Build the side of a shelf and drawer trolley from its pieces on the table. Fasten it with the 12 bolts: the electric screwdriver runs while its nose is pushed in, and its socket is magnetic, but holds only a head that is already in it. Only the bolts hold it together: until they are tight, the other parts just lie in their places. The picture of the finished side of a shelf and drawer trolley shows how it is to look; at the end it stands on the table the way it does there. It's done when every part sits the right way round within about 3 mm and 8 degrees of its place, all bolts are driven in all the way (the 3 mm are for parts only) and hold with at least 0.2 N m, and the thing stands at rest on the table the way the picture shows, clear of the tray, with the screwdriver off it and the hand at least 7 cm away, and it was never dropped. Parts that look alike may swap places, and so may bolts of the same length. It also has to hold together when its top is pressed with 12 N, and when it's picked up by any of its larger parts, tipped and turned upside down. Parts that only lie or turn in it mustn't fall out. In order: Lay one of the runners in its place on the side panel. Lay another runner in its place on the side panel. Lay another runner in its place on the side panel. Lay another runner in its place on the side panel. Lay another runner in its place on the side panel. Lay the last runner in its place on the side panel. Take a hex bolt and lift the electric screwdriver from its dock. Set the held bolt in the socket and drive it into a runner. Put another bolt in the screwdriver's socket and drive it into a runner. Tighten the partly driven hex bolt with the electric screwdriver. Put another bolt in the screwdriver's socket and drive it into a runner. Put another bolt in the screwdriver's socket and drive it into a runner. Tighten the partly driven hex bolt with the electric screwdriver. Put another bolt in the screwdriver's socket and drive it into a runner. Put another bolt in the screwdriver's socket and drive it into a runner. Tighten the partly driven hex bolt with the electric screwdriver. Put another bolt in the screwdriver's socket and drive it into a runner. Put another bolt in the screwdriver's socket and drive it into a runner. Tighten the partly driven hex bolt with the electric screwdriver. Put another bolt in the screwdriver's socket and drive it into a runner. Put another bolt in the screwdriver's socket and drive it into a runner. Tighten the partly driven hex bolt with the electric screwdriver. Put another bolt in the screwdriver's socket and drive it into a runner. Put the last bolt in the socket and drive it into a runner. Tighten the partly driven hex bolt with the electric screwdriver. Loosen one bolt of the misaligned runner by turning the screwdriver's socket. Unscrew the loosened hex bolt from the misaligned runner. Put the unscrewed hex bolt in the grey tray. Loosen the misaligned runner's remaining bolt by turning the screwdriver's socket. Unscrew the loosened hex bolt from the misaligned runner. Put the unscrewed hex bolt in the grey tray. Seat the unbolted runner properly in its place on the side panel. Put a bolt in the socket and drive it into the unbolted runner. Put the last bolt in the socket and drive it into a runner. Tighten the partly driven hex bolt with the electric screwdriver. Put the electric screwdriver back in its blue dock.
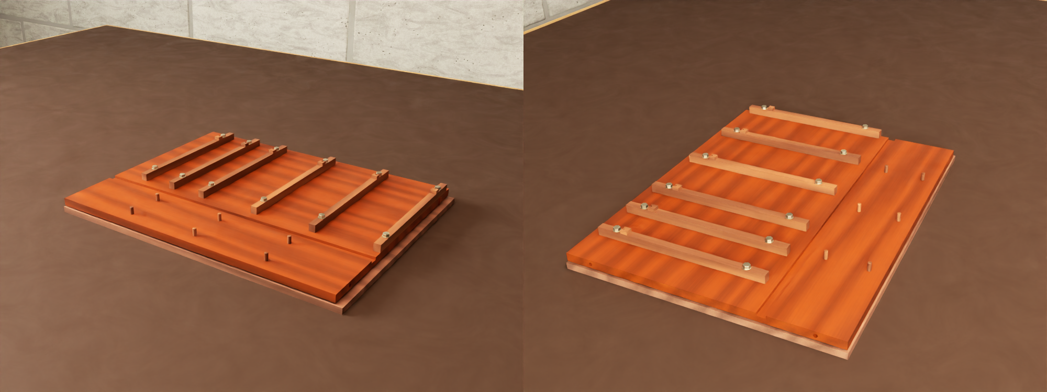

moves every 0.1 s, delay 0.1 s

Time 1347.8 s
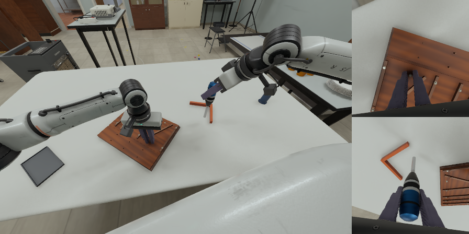C550 R533586348464584541425500434038e623536291 L470620313501600499401501514013e408555269 E480550

L499500499500554500500
L500500500500554500500e500492502
L500499500500554500500
L500499500500554500500
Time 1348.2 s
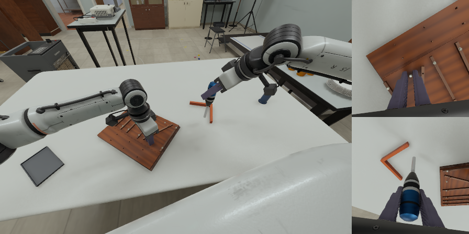C550 R533586348464584541425500434038e624535291 L471620313500600499444501583013e408552270 E480550

L500500500500554500500
L500500500501553500500e501493501
L500500500501553500500
L500500500500554500500
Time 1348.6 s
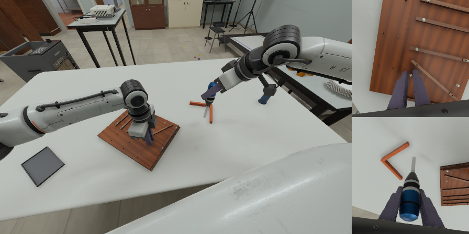C550 R533587348464584541425500434038e623536291 L472621312499600500523500597013e408551270 E480550

L500501500500554500500
L500500500500554500500
L500500500500554500500
L500499501500554500500e500493501
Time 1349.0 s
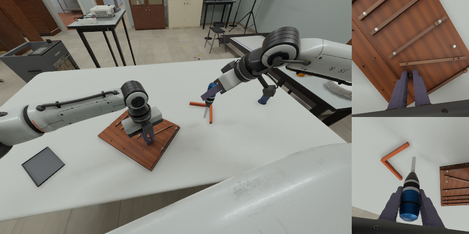C550 R533587348464584541425500434038e624536291 L472621311499600500587501549013e409550270 E480550

L500499500501554500500
L500500500500554500500
L500500500500543500500
L501500500500521500500
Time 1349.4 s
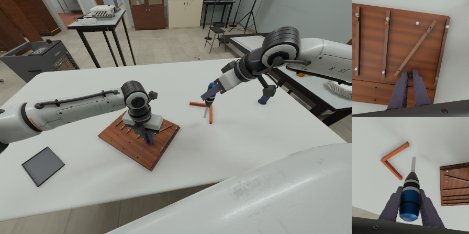C550 R533587348464584541425500434038e624536291 L471621311499600501596501470013e409548271 E480550

L500500500
hold
L500500500500500500487
hold
hold
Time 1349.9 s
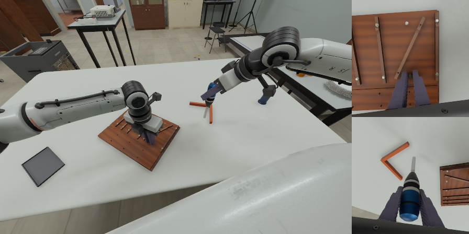C550 R533587348464584541425500434038e624536291 L471621311500600501592501460013e409547271 E480550

hold
hold
hold
L500500499500490499500
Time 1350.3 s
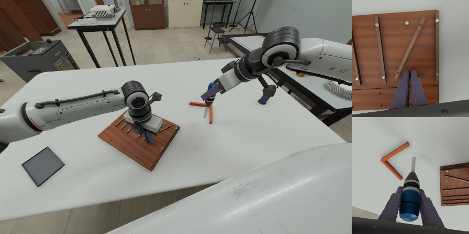C550 R533587348464584541425500434038e624536291 L471621311499600501592501460006e409547271 E480550

L500500499500468499500e499500500
L500500499500452500500
L500500499500447500500
L501500499500446500500
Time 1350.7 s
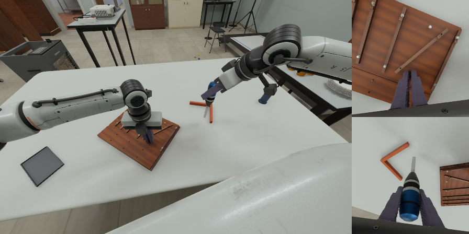C550 R533586348464584541425500434038e623536291 L472620311499600501599501512006e408547271 E480550

L501500499499446500500e501502500
L500500499499446500500
L500500500500446499500
L500500500500446499500
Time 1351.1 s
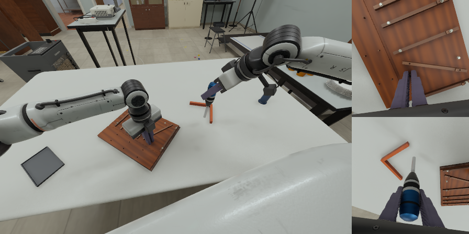C550 R533586348464584541425500434038e623536291 L472620312499600500558501582006e409549271 E480550

L500500500500446500500
L500500500500446500500e501502500
L501499500500446500500
L501499500500447500500
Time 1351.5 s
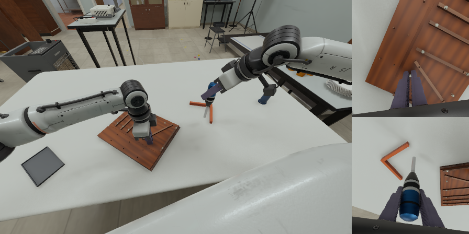C550 R533587348464584541425500434038e624536291 L472621313499600499479500598006e408551270 E480550

L501500500500447500500
L501500500500446499500e499504499
L501500500500446499500
L501499500500446500500
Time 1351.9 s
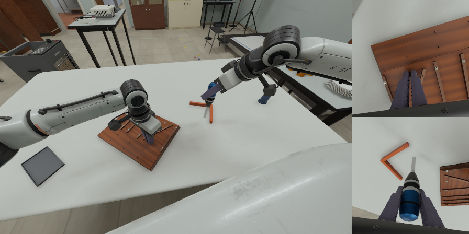C550 R533586348464584541425500434038e624536291 L471620313500600499414500551006e409553270 E480550

L501499500500446500500
L500499500500446499500
L500500500500446499500e499505498
L500500500500446500500
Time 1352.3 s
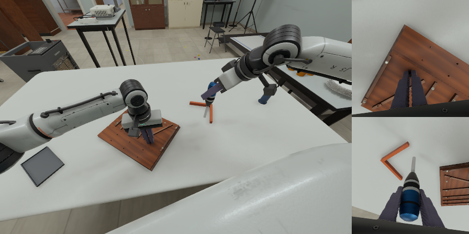C550 R533586348464584541425500434038e624536291 L470620313501600499405501470006e409556269 E480550

L499500500500446500500
L499500500500446500500
L499500500500446500500e501506499
L499500500500446500500
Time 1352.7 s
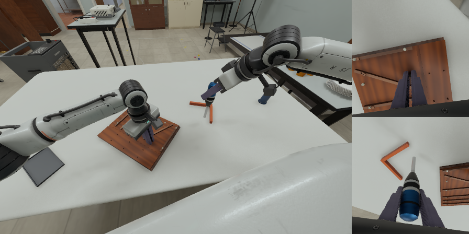C550 R533586348464584541425500434038e623536291 L469620312501600500458501409006e409560268 E480550

L499500500500446500500
L499500500500457501514
L499500500500479501508
L500500500500494500500
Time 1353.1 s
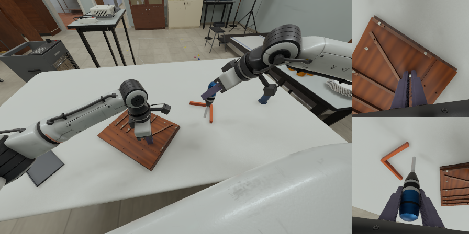C550 R533586348464584541425500434038e623536291 L470620311501600501525500403009e410563268 E480550

hold
hold
hold
hold
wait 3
